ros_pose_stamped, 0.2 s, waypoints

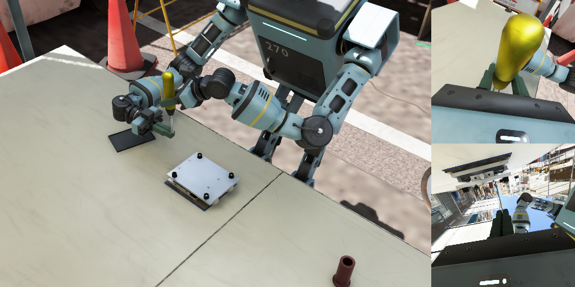R 547 -154 112, -14 99 -8, -99 -14 0, 2. L 548 -154 253, 30 -81 -51, -94 -35 -1, 35. Base. Camera 1340 746 1136, -56 -49 -67, -66 75 0
right_pose: {position: {x: 0.5465, y: -0.1539, z: 0.1117}, orientation: {x: -0.554, y: 0.482, z: 0.512, w: 0.445}}
right_gripper: {position: 0.0018}
left_pose: {position: {x: 0.5482, y: -0.1540, z: 0.2525}, orientation: {x: 0.712, y: -0.498, z: 0.407, w: 0.281}}
left_gripper: {position: 0.0347}
base: {forward: 0.0000, left: 0.0000, turn_left: 0.000}

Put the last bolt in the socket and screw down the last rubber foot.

right_pose: {position: {x: 0.5467, y: -0.1539, z: 0.1127}, orientation: {x: -0.555, y: 0.483, z: 0.510, w: 0.445}}
right_gripper: {position: 0.0238}
left_pose: {position: {x: 0.5476, y: -0.1538, z: 0.2520}, orientation: {x: 0.713, y: -0.497, z: 0.406, w: 0.282}}
left_gripper: {position: 0.0253}
base: {forward: 0.0000, left: 0.0003, turn_left: 0.000}
